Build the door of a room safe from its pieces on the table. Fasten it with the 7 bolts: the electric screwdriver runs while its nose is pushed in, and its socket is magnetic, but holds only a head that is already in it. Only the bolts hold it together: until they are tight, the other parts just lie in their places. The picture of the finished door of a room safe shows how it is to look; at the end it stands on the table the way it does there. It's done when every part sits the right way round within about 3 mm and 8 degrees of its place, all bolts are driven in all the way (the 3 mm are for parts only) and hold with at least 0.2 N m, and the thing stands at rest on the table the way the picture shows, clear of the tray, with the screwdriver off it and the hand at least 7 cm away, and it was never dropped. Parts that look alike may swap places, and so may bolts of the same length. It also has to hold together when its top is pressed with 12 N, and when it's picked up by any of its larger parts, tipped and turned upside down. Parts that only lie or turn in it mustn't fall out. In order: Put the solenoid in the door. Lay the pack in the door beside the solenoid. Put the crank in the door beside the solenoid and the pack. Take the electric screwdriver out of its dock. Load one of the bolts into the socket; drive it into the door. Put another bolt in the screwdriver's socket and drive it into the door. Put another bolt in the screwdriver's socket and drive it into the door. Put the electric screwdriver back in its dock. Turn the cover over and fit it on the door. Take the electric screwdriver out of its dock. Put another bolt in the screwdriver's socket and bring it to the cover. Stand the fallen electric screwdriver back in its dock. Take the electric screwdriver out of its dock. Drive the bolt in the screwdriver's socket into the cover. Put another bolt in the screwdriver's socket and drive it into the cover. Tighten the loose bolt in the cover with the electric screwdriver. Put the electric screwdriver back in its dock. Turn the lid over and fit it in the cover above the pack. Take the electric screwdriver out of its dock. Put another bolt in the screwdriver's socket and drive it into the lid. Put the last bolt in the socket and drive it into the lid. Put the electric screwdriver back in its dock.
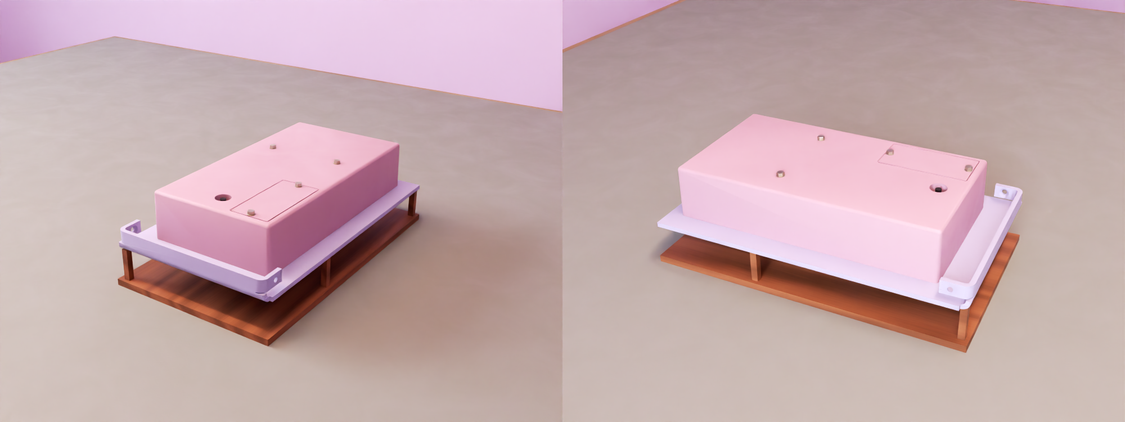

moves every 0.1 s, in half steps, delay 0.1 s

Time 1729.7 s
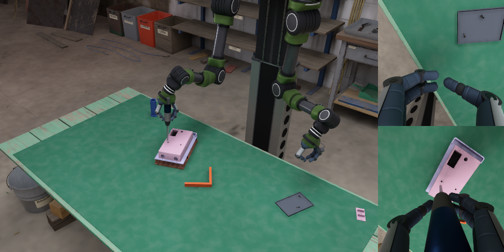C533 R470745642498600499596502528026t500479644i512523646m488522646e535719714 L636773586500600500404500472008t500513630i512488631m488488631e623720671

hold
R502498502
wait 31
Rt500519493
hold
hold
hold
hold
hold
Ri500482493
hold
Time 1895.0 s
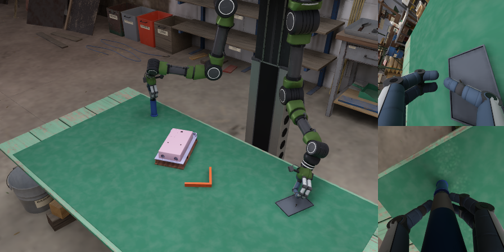C533 R442770751502600503545502411026t500479644i512523646m488521646e535721733 L618790542463554425487577562009t500513630i512488631m488487631e629722655

L504486499482540474500
L504488499484542475500
L504486499484542475500
L502486500486542473500
L502486500486540473500
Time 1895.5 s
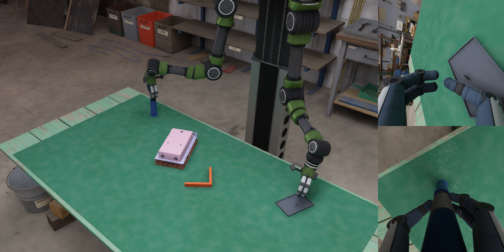C533 R442770751502600503545502411026t500479644i512523646m488521646e535721733 L618788542453553430514583554009t500513630i512488631m488487631e629722654

L502486502486542473500
L502488502486542475500
L502486502488542474500
L502488502488542474500
L502488502490542474500
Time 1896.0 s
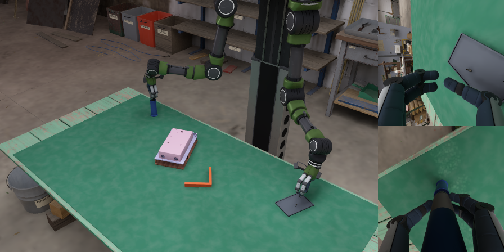C533 R442770751502600503545502411026t500479644i512523646m488521646e535721733 L618786543444557440543582538009t500513630i512488631m488487631e629722653

L501494504490542474500
L499498504490542474500
L499504504491542472500
L500506502493542472500
L500508502493542472500
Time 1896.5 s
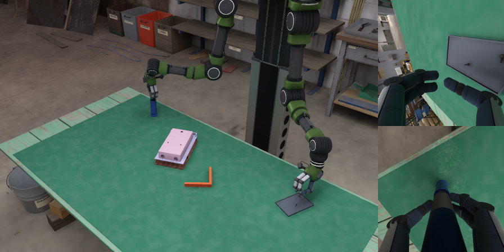C533 R442770751502600503545502411026t500479644i512523646m488521646e535721733 L618786544440564453565574518009t500513630i512488631m488487631e629722651

L500510502495542473500
L500510502495542473500
L500510500495542473500
L500510498495542471500
L500510498495542471500
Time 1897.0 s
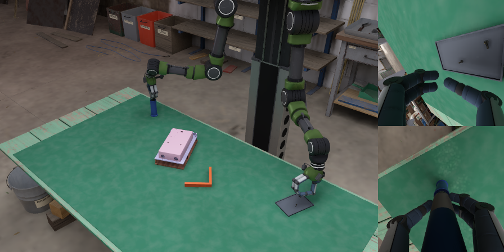C533 R442770751502600503545502411026t500479644i512523646m488521646e535721733 L617788544441574468579560494009t500513630i512488631m488487631e629721648

L498510500497542471500
L500510500497542471500
L498510500499542471500
L500510500499542469500
L500510500499542469500
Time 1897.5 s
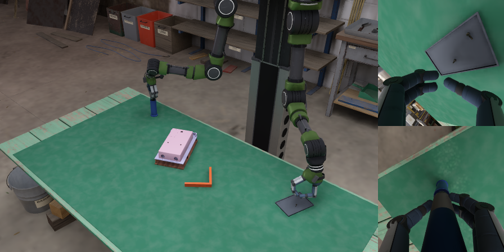C533 R442770751502600503545502411026t500479644i512523646m488521646e535721733 L617790544450585482585544469009t500513630i512488631m488487631e629721644

L500512500499540469500
L498512500499540469500
L498512500501540470500
L498510500502540468500
L498510500502540468500
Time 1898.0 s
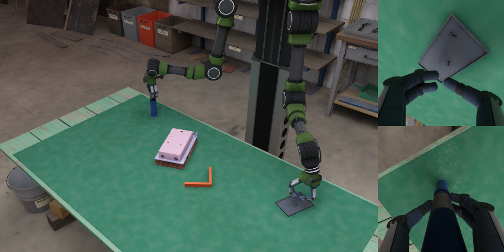C533 R442770751502600503545502411026t500479644i512523646m488521646e535721733 L617793544466594495580526446009t500513630i512488631m488487631e628720641

L498510502502538468500
L498510502501536470500
L498508502503530474500
L500506502502524480500
L500504500502518486500
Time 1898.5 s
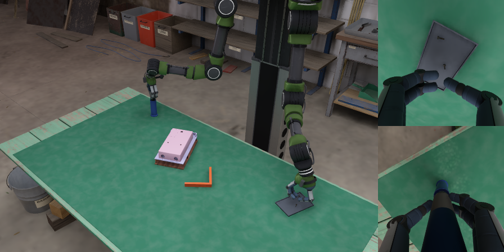C533 R442770751502600503545502411026t500479644i512523646m488521646e535721733 L617795544485599502568512428009t500513630i512488631m488487631e626720640

L502502500502512490500
hold
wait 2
Ri500484495
hold
hold
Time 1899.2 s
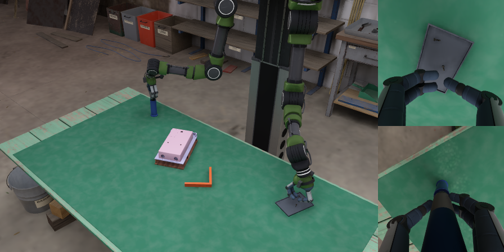C533 R442770751502600503545502411026t500479644i512523646m488521646e535721733 L617795544489599504566510426009t500513630i512488631m488487631e626720639

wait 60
L500502498500494500500
L500506498500484500500
L501510496500474500500
L503512494500464500500
L505514495498458500500
L505516495498456500500
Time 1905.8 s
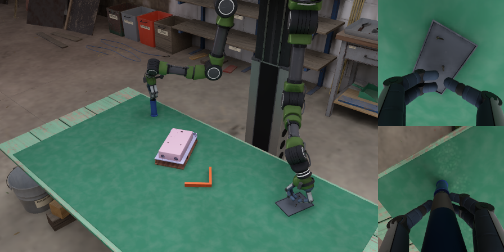C533 R442770751502600503545502411026t500479644i512523646m488521646e535721733 L617797543488599502578510438009t500513630i512488631m488487631e625719636

L505518497500454500500
L503520496500454502500
L502520498500454500500
L502520498500456500500
L502518500500458500500
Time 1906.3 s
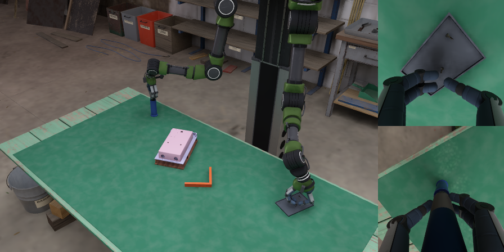C533 R442770751502600503545502411026t500479644i512523646m488521646e535721733 L617802543488599497594510467009t500513630i512488631m488487631e623718631

L502516498500462500500
L502518500500468500500
L502518500500478500500
L502518502500486500500
L502516502
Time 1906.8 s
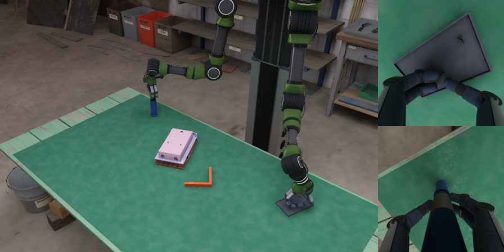C533 R442770751502600503545502411026t500479644i512523646m488521646e535721733 L617805542489599495598510484009t500513630i512488631m488487631e622717627

L500514502
L500510502
Lt500502501
R502498500 Lt500502502
Lt500503503
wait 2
Lt500504504
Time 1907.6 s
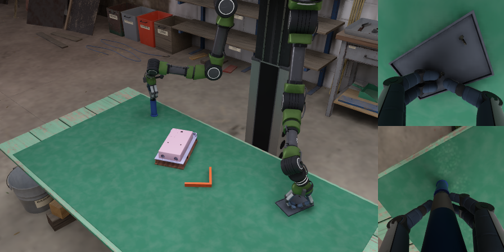C533 R442770751502600503545502411026t500479644i512523646m488521646e535721733 L617806542490599495598509485008t500512628i512488631m488487631e622716626

hold
Lt500504504
Rt500518494 Lt500504504
hold
Lt500505505
Rt500518493
hold
hold
hold
Lt500506505
hold
hold
Ri500483494
Lt500507504
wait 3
L502508502
L502506502t500507505
L502504502t500497502i500505500m500505500
Lt500496501
L502504502t500495500i500505500m500505500
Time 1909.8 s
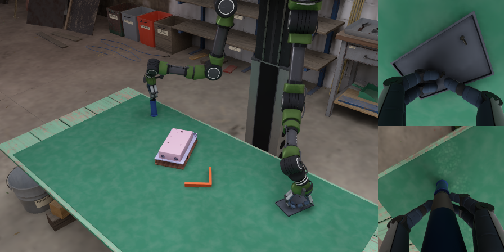C533 R442770751502600503545502411026t500479644i512523646m488521646e535721733 L617805542490599495598509485005t500512630i512490631m488490631e622716627

Lt500495500i500505500m500505500
Lt500498499i500502499m500502499
Lt500495497i500504497m500504497
L502500502t500492495i500507496m500507496
Lt500490494i500508496m500508496
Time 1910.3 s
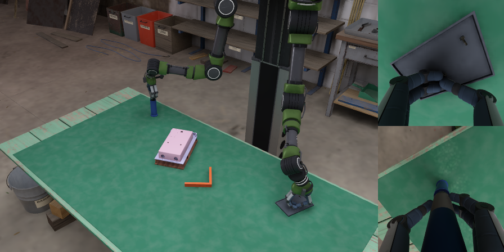C533 R442770751502600503545502411026t500479644i512523646m488521646e535721733 L617806543489599495598510485000t500504627i512496630m488496629e622717627

Lt500492495
hold
L502498500i500507496m500506497
L500496500
L500494500
L500494500t500493496i500506497
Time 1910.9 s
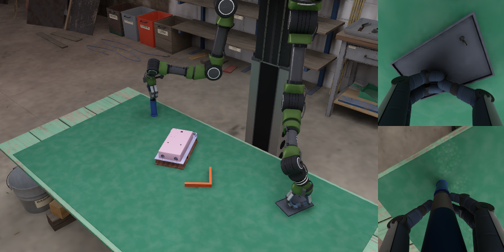C533 R442770751502600503545502411026t500479644i512523646m488521646e535721733 L617805543489599495598510485000t500503627i512497629m488498629e622717627

L502492502m500505497
L502492502t500494496m500505498
Lt500495497i500505497m500504498
L502496502m500504498
Li500504498
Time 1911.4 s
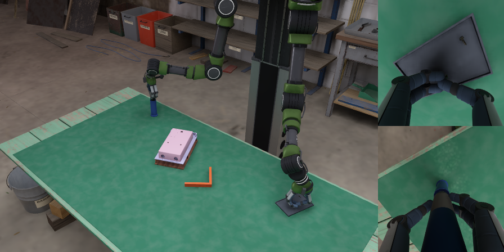C533 R442770751502600503545502411026t500479644i512523646m488521646e535721733 L617804543489599495598510485000t500503627i512497630m488497629e622717627

hold
hold
Lt500496498
hold
Lm500503498
Li500503498m500503499
hold
Lt500497498
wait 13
R502488500 L500492502500498502500t500496498m500504498
R502466500 L497480504499496506500
R500436500 L490470508498490510500
R500398502 L481468517498486514500t500497498m500503498
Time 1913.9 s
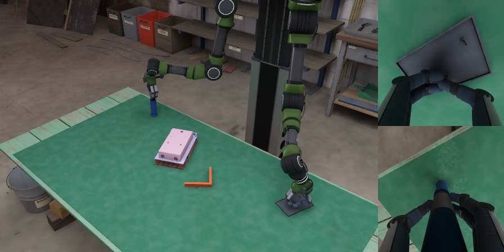C533 R442768751502600503545502411026t500479644i512523646m488521646e535721733 L616803543488599495598511486000t500503628i512497630m488497630e623717629

R502374500 L471472523497480518500
R500358500498500500500 L465478526496478522500
R509368481494498499500 L461482526496474522500
R526392448486496498500 L459484527498474522500
R546428415478492496500 L459486527498474522500t500496498
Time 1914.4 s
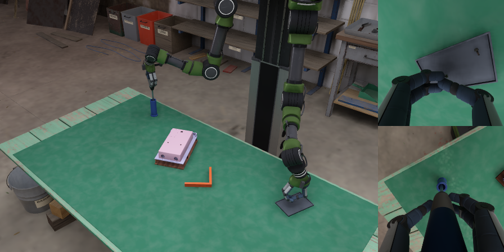C533 R443743749502600501545500411026t500479644i512523646m488521646e530720733 L609797548476596489597524501000t500503628i512497630m488497630e624719635

R560462391474492495500 L456486529500474522500
R568486382473490493500 L456486529502474523500
R571502376471490493500 L454486528502474521500t500497498
R567510374471490493500 L454488530502474521500i500503498
R565514371470490495500 L454488530503474519500
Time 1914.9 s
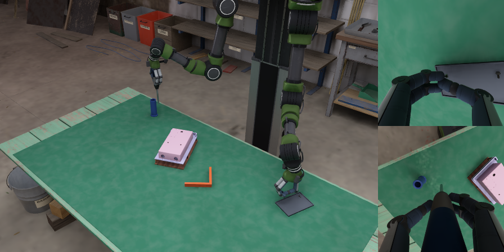C533 R455739726506599484551483415026t500479644i512523646m488521646e536721731 L600795553465592484591537518000t500503628i512497630m488497630e624720641

R564514369470490495500 L454486530505474519500
R562514371470490495500 L454486530507474519500
R562514371470490495500 L454486528509474520500
R563514373470490495500 L454486528509472518500
R565514371468490494500 L454486528509472518500
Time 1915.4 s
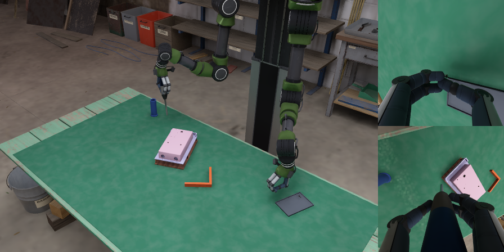C533 R465742703510594468555468423026t500479644i512523646m488521646e544722731 L591793558458589481582546534000t500503628i512497630m488497630e625721645

R565514371468490494500 L454486532509474516500
R564514371468490494500 L454486532511474516500
R564516371471490493500 L451486534513474517500
R563516373471492493500 L452486532514474515500
R563518373470492495500 L451488534514474515500
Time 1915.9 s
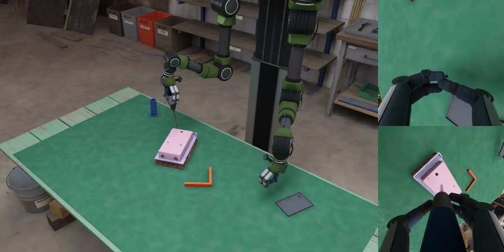C533 R479745674517585450559451435026t500479644i512523646m488521645e548722733 L581790564452585479567551553000t500503628i512497630m488497630e625721647

R563518373470492495500 L449488534516474513500
R564520371470490495500 L449486536516474513500
R564520371470490495500 L449484534518474513500
R561520373470490495500 L450484532518474511500
R558518380470492495500 L450486530520476512500
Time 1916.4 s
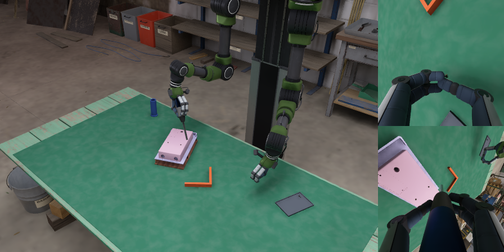C533 R490748651522575438560439448026t500479644i512523646m488521645e548722733 L572787570449584478554550568000t500503628i512497630m488497630e625721649

R551518393474492495500 L450486530521476510500
R542516414480494497500 L452486532521476508500
R532516437486496498500 L452486532521478508500
R519514461490498498500 L452484532523478508500
R512510480 L450486532525478507500
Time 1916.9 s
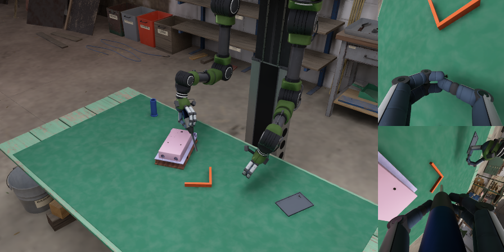C533 R498752633527565429561432460026t500479644i512522646m488521645e547722731 L562785576448584481539542582000t500503628i512497630m488497630e624721648

L448484529525478507500
L448484529526480505500
L448484531526480505500
L449486534526482503500
L449486534528482501500
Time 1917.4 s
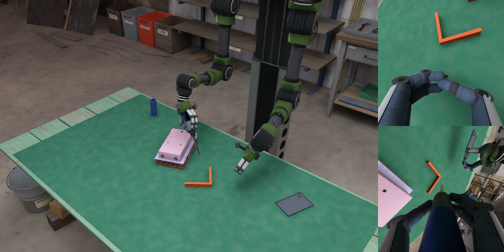C533 R499753631527564428561430461026t500479644i512522646m488521645e547722731 L551782582448584488525528593000t500503628i512497630m488497630e621721645

L450486532528484501500
L448486531528484501500
L448488529529484499500
L446486529529486499500
L448486531531486497500
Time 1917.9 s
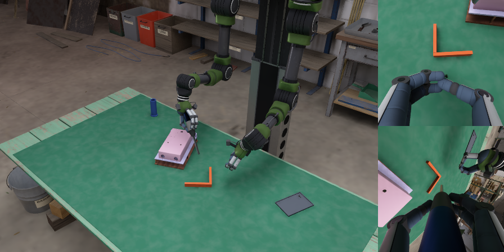C533 R499753631527564428561430461026t500479644i512522646m488521645e547722731 L540780588449586499513508599000t500503628i512497630m488497630e617720641

L448486531531488497500
L450486532531488497500
L450484530531490495500
L450486530531490495500
L450486530532492493500
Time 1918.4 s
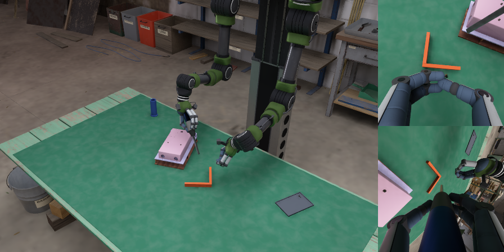C533 R499753631527564428561430461026t500479644i512522646m488521645e547722731 L531778594451586512505489599000t500503628i512497630m488497630e611717635

L448488531530492493500
L448490529530494493500
L452494528528494493500
L459500525525496494500
L466506522519498495500
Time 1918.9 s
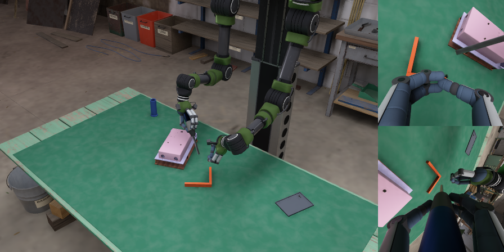C533 R499753631527564428561430461026t500479644i512522646m488521645e547722731 L521776599454585527500469595000t500503628i512497630m488497630e603714629

L474510518515498497500
L481512513
Rt500519493 L490510508
L495506505
hold
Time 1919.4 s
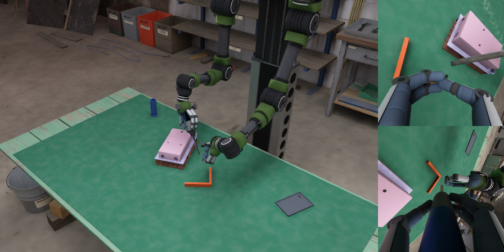C533 R499753631527564428561430461026t500479644i512522646m488521645e547722731 L516778602456583534498462592000t500503628i512497630m488497630e599711626

hold
hold
hold
hold
hold
hold
Rm500486495
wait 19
Rm500487496
hold
hold
hold
hold
hold
hold
hold
hold
hold
hold
Ri500484495
hold
hold
hold
hold
hold
hold
hold
hold
hold
hold
Rt500519492
hold
hold
hold
hold
